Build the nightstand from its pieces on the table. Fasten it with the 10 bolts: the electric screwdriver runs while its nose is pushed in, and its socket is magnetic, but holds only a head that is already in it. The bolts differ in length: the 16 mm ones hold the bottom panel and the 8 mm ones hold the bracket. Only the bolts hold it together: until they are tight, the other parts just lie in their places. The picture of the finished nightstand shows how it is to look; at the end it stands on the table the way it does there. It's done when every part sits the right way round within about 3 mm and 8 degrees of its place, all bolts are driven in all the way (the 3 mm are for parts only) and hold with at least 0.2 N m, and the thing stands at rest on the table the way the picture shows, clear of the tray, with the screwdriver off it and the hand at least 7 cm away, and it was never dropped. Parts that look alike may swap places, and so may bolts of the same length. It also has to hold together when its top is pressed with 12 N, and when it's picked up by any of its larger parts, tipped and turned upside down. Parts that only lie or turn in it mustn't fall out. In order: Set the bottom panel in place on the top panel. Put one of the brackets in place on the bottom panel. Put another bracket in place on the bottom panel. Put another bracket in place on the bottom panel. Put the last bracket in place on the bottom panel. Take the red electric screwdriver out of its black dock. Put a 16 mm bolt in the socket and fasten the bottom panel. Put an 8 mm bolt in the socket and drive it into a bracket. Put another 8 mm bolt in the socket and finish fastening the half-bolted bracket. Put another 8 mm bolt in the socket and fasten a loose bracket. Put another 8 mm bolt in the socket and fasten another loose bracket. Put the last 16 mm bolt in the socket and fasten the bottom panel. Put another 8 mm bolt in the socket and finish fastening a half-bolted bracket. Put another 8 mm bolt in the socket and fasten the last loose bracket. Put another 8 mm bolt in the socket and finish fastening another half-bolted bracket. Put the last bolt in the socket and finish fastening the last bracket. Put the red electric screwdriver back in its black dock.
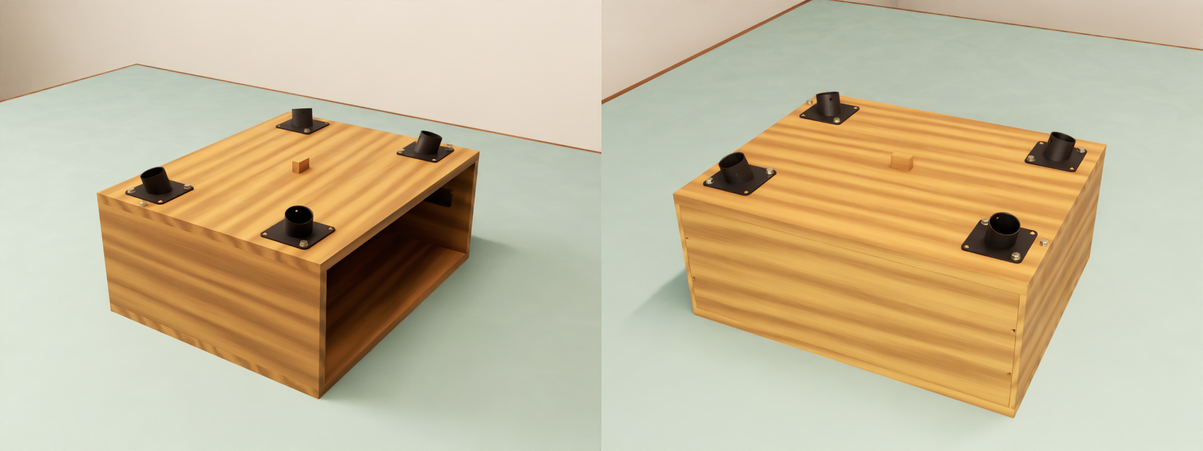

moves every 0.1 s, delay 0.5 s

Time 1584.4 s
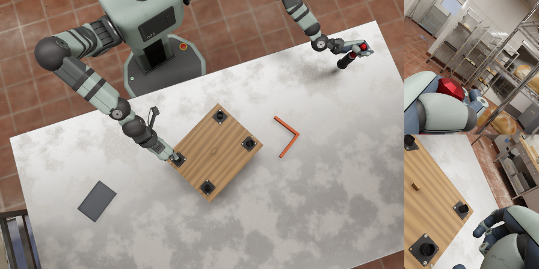C581 R472785279500600500575499433026t513513591i514566592m505537562r492533556e404706337 L671808371562495422422504438000t530447586i517471560m505472559r493475556e575775429

L499501499499501498500r498490488
hold
L500500498
L500499497
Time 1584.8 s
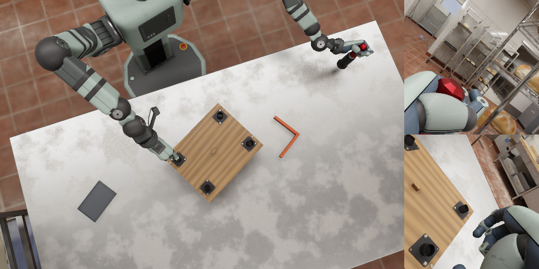C581 R473785279500600500575500433026t513513591i514566592m505537562r492533556e404706337 L671808371562495421422504438000t530447586i516471560m505472559r493475556e575775429

L499499499498500499500r499490488
L498498500
hold
hold
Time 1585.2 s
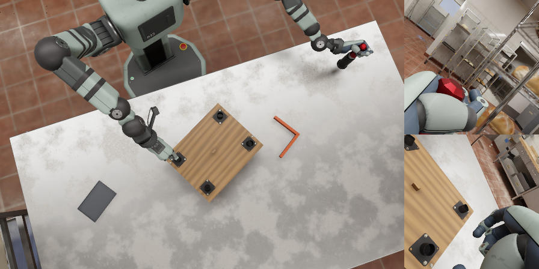C581 R472785279501600500575499433026t513513591i514566592m505537562r492533556e404706337 L670808371561494421421505439000t530447586i516471560m505472560r492475556e575776428

L498499499i502491487
L498498499
L498497498r500490488
hold
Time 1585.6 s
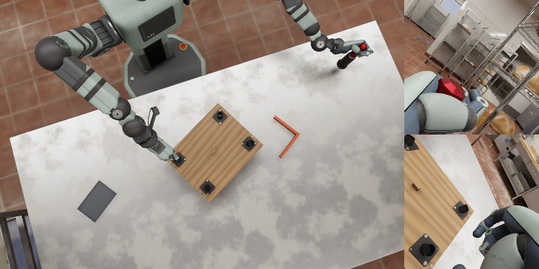C581 R472785279500600500575500433026t513513591i514566592m505537562r492533556e404706337 L670808371561494421421505438000t530447586i516471560m504472560r492475556e575775429

L498498499
hold
L498499499
hold
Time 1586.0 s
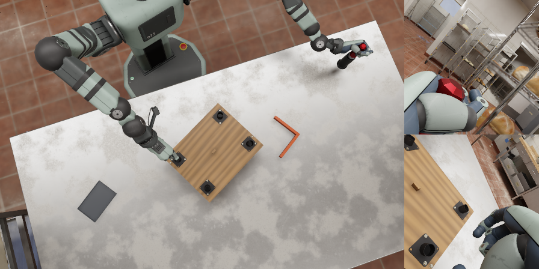C581 R472785279500600500575500433026t513513591i514566592m505537562r492533556e404706337 L670807371561494421421505438000t530447586i516471560m504472560r492475556e575775429

hold
L497498498
L497498499
Lm500491489
